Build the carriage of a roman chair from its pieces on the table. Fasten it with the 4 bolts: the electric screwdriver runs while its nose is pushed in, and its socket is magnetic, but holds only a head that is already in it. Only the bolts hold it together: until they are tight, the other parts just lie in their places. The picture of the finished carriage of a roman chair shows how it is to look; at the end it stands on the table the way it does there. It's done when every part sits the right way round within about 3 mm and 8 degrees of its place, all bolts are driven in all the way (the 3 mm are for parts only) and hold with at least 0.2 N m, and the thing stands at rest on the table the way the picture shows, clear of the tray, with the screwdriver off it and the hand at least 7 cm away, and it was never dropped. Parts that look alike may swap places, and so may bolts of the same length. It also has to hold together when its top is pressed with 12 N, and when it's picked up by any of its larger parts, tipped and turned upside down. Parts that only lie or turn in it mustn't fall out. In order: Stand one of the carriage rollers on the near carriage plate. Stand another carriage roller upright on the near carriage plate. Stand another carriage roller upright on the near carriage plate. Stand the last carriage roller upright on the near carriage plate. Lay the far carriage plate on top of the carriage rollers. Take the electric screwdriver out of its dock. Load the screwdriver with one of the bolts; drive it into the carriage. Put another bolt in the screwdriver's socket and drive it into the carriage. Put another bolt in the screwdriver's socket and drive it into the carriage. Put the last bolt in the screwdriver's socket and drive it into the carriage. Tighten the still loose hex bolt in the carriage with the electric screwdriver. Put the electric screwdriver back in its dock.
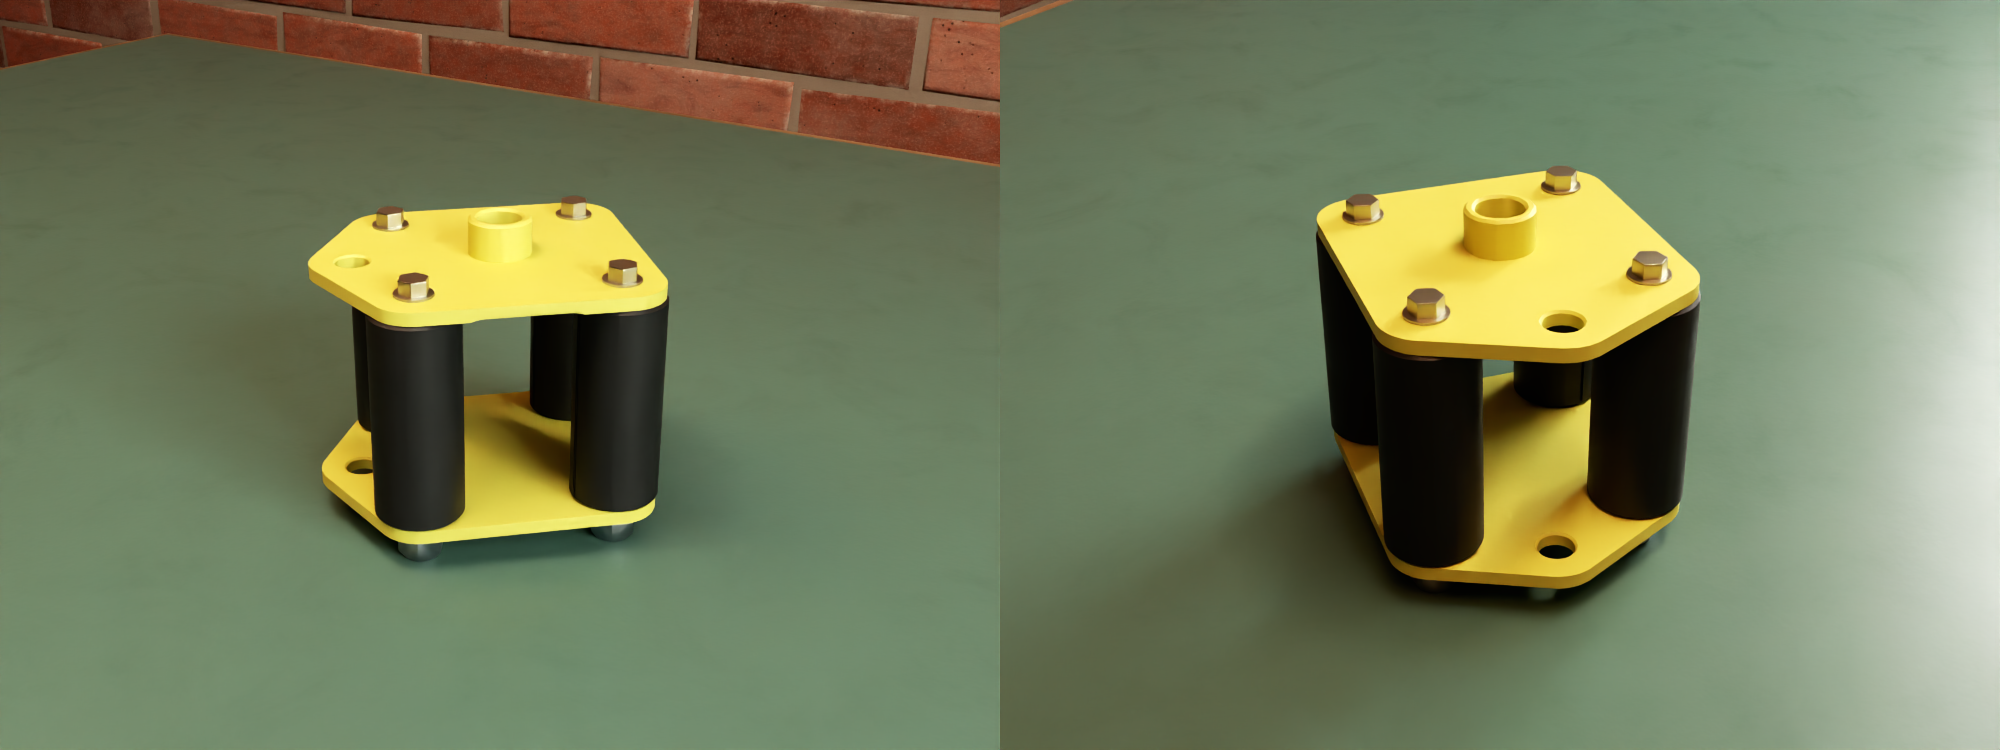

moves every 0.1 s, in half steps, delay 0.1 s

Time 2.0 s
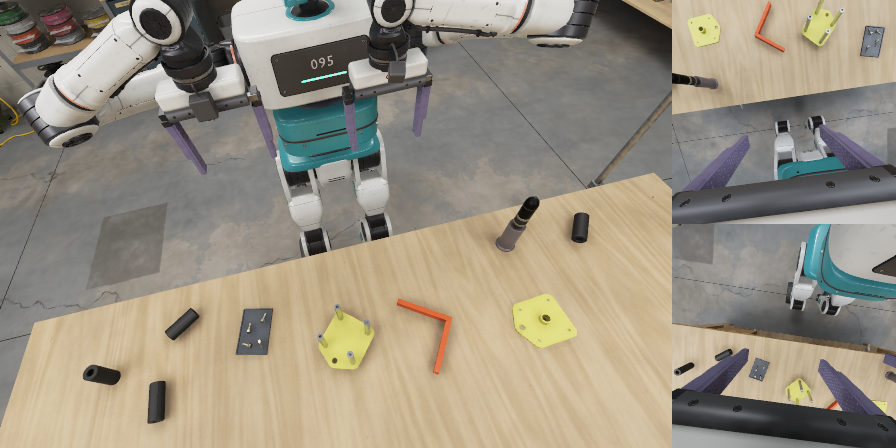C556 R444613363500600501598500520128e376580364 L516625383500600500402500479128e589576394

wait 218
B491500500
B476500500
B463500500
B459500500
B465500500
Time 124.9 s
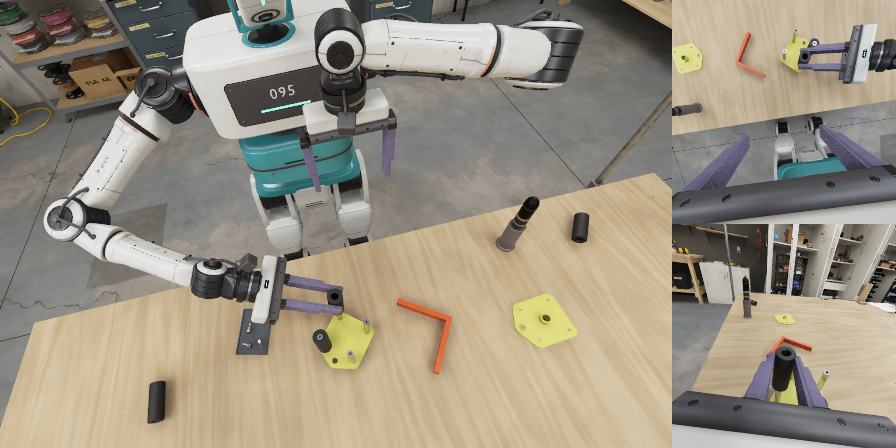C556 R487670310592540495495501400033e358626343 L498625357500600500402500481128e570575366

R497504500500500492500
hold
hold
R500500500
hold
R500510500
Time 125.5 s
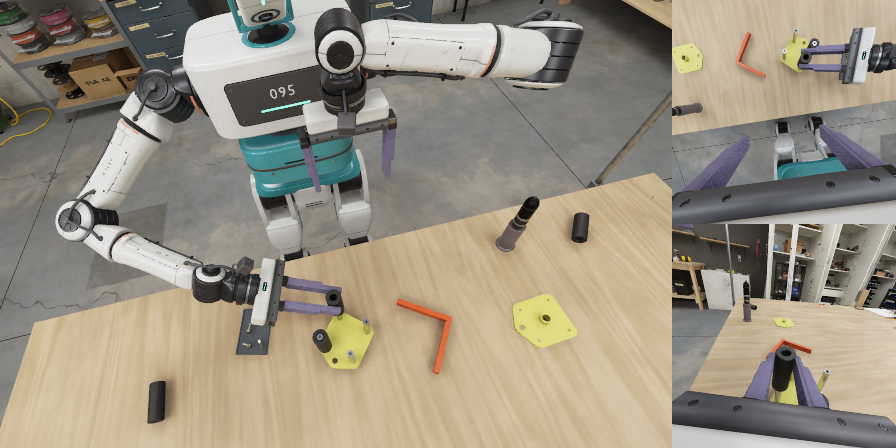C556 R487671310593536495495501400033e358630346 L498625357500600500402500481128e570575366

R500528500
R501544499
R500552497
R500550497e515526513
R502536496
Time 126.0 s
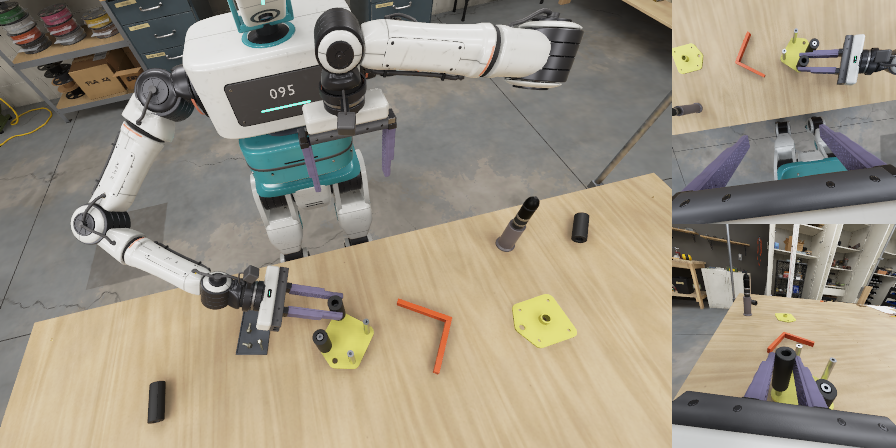C556 R487682310593536496495501400033e361637349 L498625357500600500402500481128e570575365

R502524496
R502516496
R502508496500502500514
R502502496500502500511
hold
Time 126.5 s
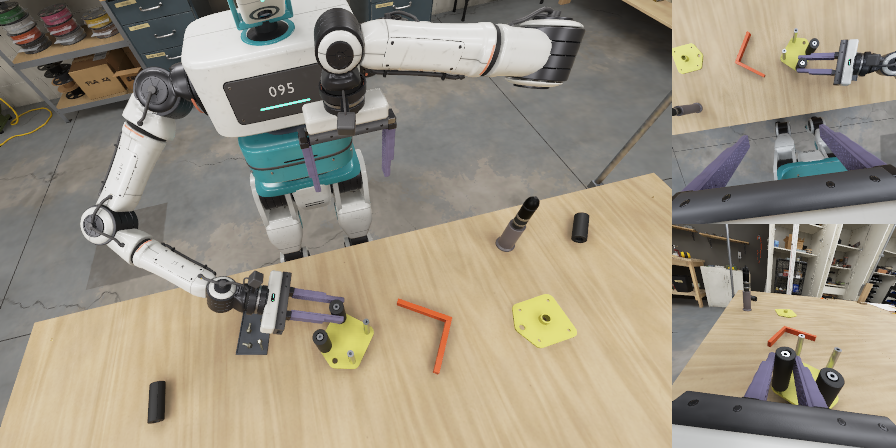C556 R487686310593536495495501400033e362639350 L498625357500600500402500481128e571575365

hold
hold
R501500501
hold
hold
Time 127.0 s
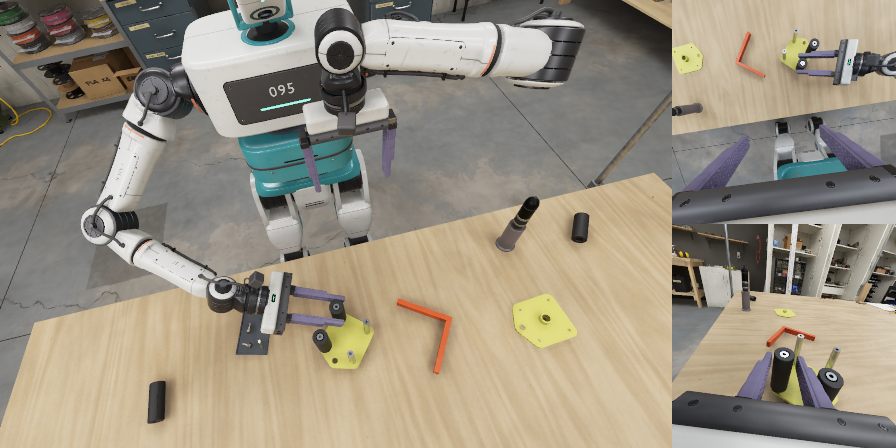C556 R487686310593536495494501400044e362639350 L498625357500600500402500481128e571575365

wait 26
R500500497
R499500493
R499500490
R500500492
hold
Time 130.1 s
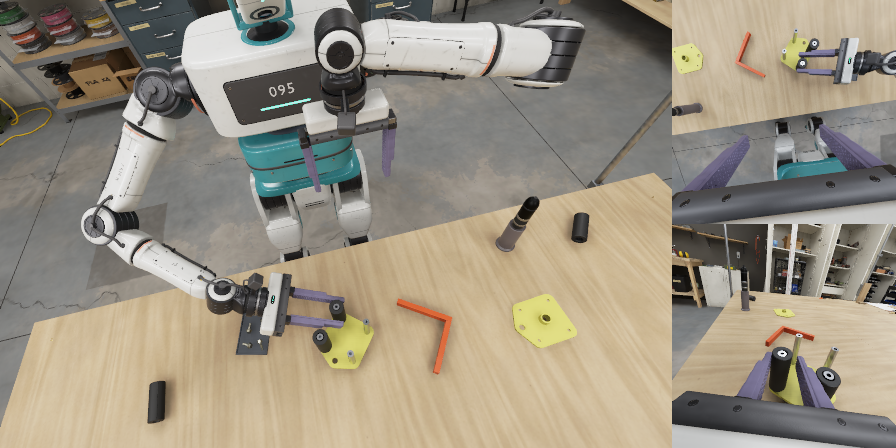C556 R487686309593536495495501400044e363639349 L498625357500600500402500481128e571575365

R500498500
R500498508
R500498514
R500500514
R498502510
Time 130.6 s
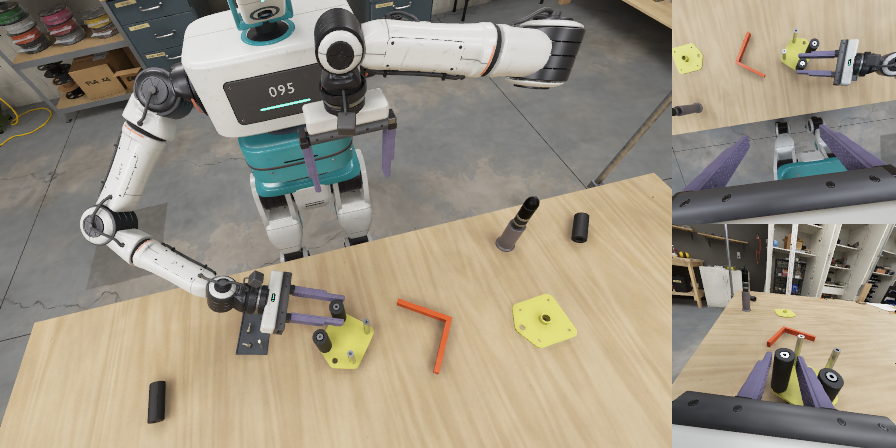C556 R487686310593536495494501400044e362639350 L498625357500600500402500481128e571575365

R500502506
R502500496
R500500489
R500498489
hold
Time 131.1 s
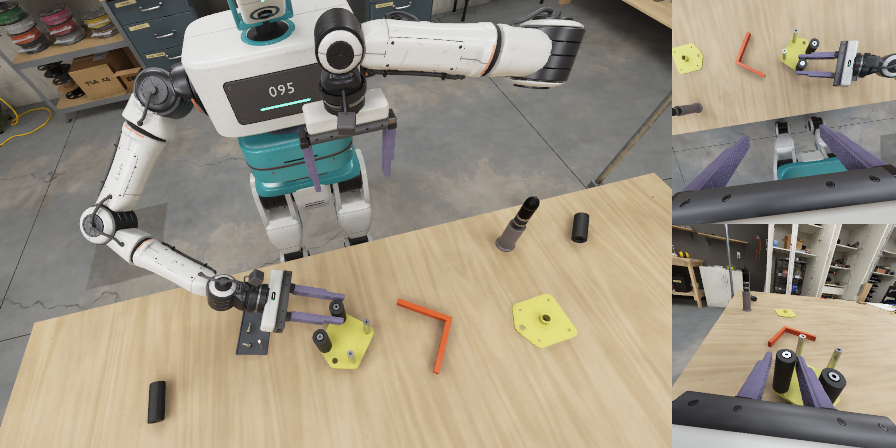C556 R487686310593536495494501400044e362639350 L498625357500600500402500481128e571575365

hold
hold
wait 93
R500482500
R501460501500500500512
R494442500496498501500
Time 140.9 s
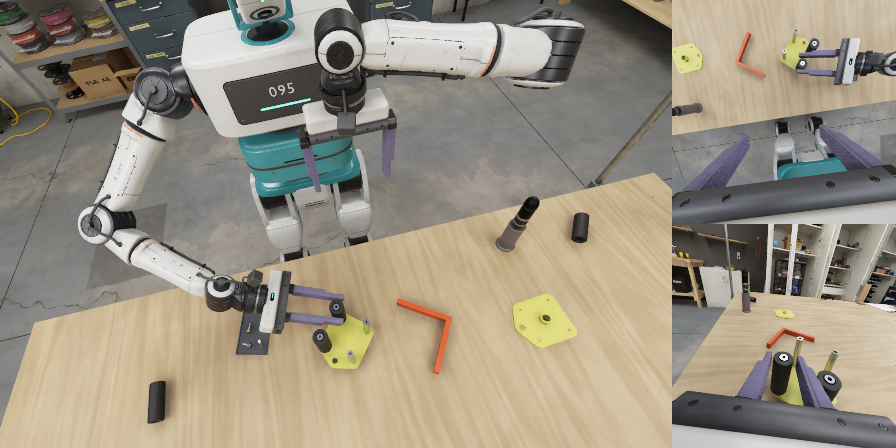C556 R487682310593536495494501400044e361636348 L498625357500600500402500481128e571575365

R483436497490498504500
R456458486474496514500
R428490474457492522500
R410508467449488527500
R406514466446486530500
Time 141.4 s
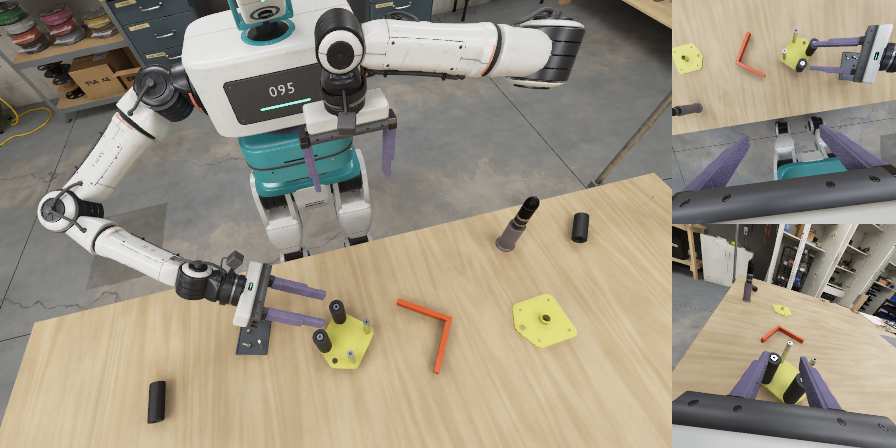C556 R472673305587548487502471404056e350621349 L498625357500600500402500481128e571575365

R406516466447484531500
R409516466450484532500
R409514466450484532500
R407514467451482533500
R407512467453480537500
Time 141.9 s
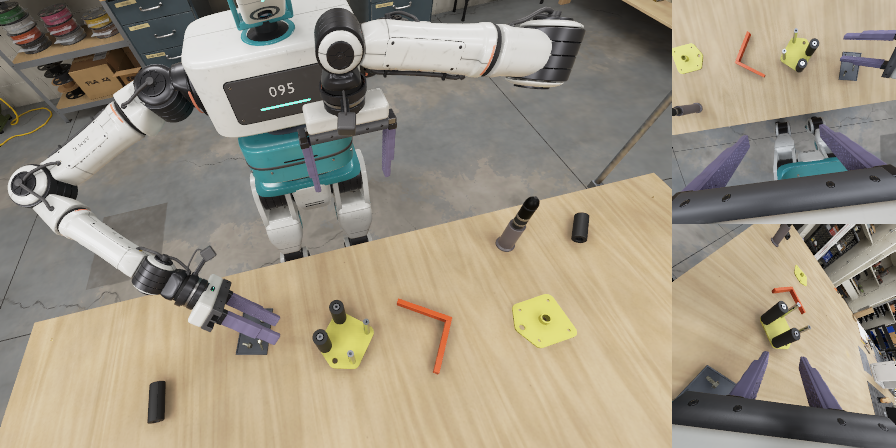C556 R447677296573563472530434431056e340612358 L498625357500600500402500481128e571575365

R410510467454480539500
R409512468457480539500
R407512467458478540500
R405512464460478542500
R405510464460478542500
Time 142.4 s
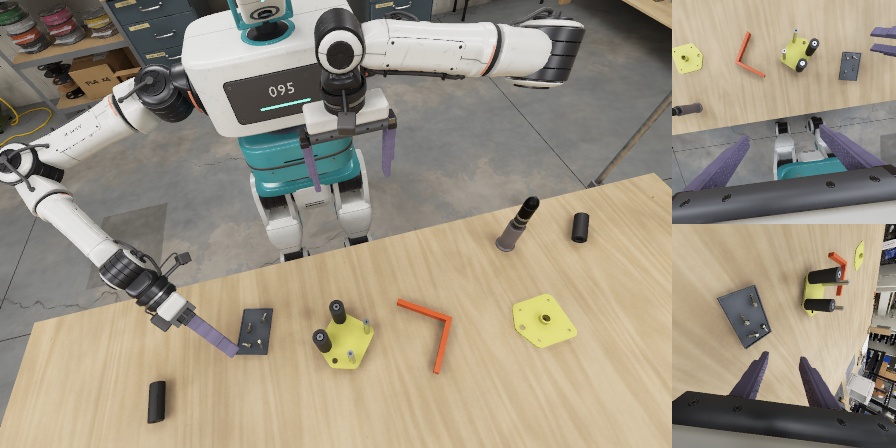C556 R424680288556572459564431466056e335607365 L498625357500600500402500481128e571575365

R404510467461478543500
R404508467465478545500
R404508467467478546500
R404508467468476547500
R406506468469478549500
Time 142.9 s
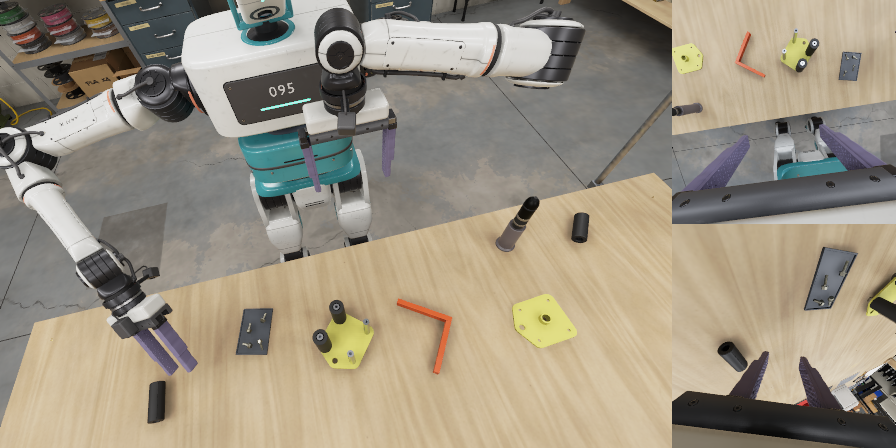C556 R395682279534574442593463508056e331603373 L498625357500600500402500481128e571575365

R407506470471480547500
R424506476478482541500
R444504482484486532500
R469502488491494520500
R490500496
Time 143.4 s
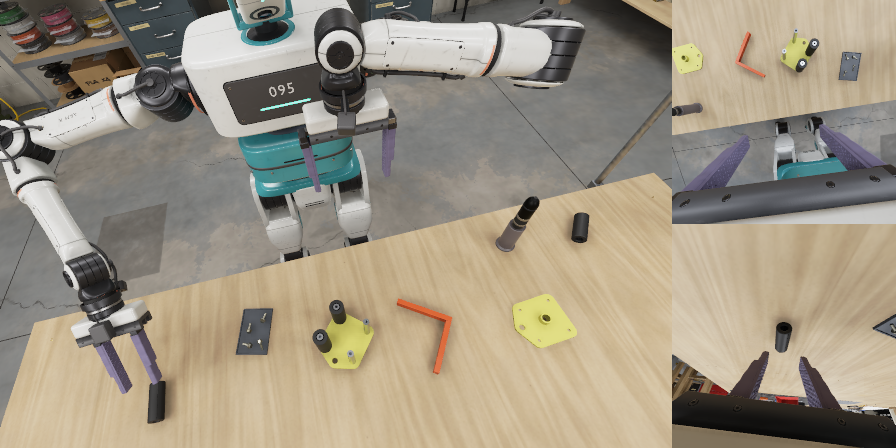C556 R378684273519571432597498525056e330601376 L498625357500600500402500481128e571575365

R499498499500500500500
hold
R500500500
hold
hold
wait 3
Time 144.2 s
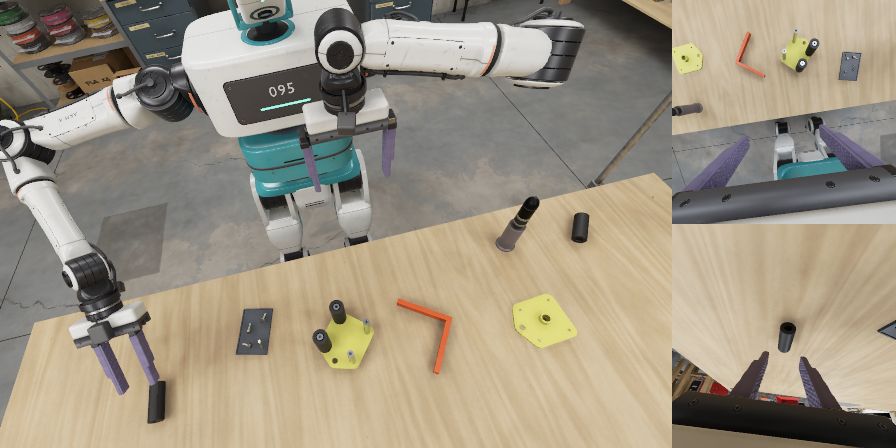C556 R377684273518571432597499525056e330601376 L498625357500600500402500481128e571575365

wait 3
R503516497
R504536493
R503548489
R503548489e512518475
R503542492
